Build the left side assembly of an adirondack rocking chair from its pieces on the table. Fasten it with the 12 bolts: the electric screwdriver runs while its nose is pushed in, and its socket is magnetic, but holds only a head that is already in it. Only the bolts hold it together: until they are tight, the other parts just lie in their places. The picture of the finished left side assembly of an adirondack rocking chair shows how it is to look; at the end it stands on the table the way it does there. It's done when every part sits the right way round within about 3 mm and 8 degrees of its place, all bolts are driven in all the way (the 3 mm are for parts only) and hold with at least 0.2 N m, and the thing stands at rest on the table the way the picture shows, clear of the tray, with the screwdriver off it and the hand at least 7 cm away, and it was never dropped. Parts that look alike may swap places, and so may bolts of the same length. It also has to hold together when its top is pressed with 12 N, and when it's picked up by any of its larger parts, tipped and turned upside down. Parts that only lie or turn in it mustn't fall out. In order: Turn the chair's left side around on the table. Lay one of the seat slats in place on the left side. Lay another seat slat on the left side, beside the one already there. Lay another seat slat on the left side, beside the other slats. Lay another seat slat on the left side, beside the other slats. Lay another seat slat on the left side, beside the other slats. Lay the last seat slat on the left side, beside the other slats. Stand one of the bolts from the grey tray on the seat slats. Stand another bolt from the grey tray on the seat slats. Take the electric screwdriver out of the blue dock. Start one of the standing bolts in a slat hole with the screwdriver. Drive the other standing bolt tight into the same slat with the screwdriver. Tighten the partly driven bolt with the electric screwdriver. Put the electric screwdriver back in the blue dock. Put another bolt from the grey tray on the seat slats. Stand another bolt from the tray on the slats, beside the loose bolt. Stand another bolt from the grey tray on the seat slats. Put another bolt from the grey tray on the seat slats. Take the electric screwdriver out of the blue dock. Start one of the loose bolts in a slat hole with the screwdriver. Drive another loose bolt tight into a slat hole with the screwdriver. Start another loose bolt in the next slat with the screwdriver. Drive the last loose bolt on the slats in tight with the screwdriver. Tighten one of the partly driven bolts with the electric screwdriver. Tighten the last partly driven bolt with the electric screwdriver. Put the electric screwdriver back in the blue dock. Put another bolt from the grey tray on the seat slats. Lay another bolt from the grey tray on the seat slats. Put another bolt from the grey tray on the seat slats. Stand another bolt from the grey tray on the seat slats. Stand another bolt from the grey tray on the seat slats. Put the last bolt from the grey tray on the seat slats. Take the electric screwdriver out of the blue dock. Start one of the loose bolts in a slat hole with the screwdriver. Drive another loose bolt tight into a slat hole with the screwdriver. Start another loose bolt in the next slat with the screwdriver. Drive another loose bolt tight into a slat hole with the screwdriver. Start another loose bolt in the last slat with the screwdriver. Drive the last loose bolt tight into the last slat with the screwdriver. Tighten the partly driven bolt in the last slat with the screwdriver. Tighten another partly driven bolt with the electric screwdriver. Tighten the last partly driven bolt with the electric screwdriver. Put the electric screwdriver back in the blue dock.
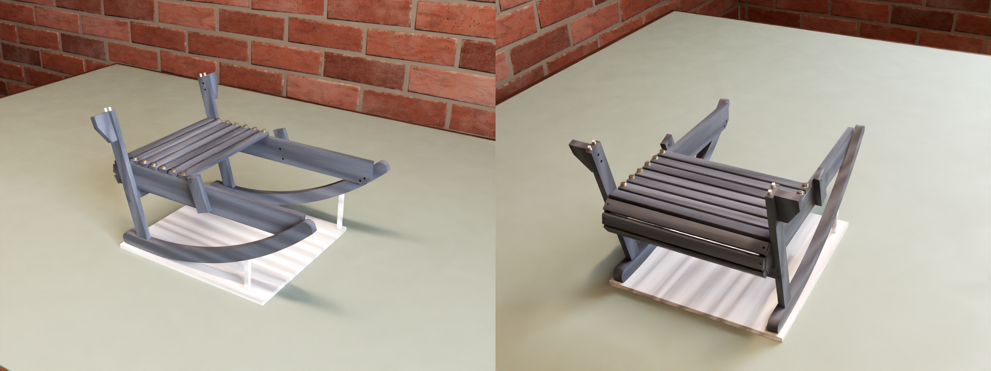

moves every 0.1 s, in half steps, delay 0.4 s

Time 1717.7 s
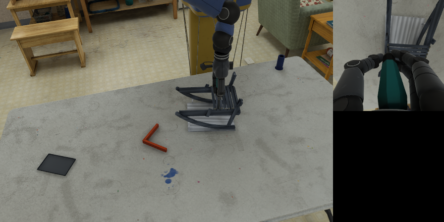C542 R544702504501600502502498600017t500477676i515516677m485518677e475584582

hold
R500502503
R502504504
hold
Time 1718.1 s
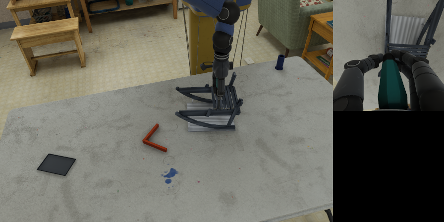C542 R544702505501600502502498600017t500477676i515516677m485518677e475584582

hold
hold
R502504504
hold
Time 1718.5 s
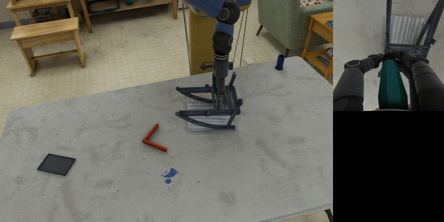C542 R544702505501600502502498600017t500477676i515516677m485518677e475584582

R500504503
hold
hold
hold
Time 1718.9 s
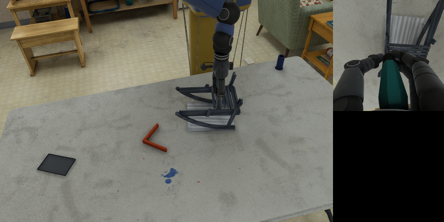C542 R544702505501600502502498600018t500477676i515516677m485519677e475584582

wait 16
R502500504
R502496504
R502494510492500500500
R502496527477500501500
R500498541466500501500
R500502544460500501500
